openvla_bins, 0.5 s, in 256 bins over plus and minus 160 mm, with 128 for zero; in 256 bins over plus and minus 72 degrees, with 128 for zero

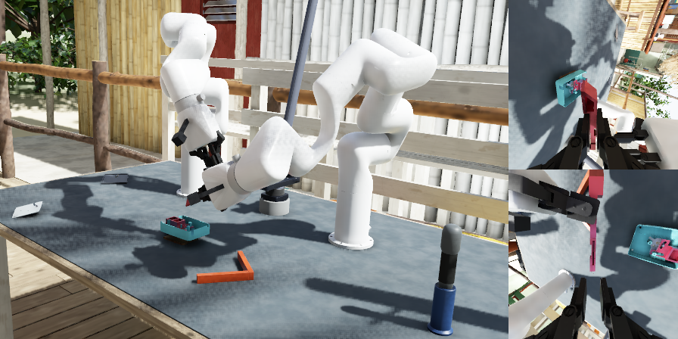R -108 -21 1351, 39 92 0, -76 33 56, 19. L -119 58 1256, -60 26 76, -39 -92 0, 8. Camera 518, 4 -97 -22

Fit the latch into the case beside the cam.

140 156 126 128 129 129 53 128 128 128 128 128 128 0
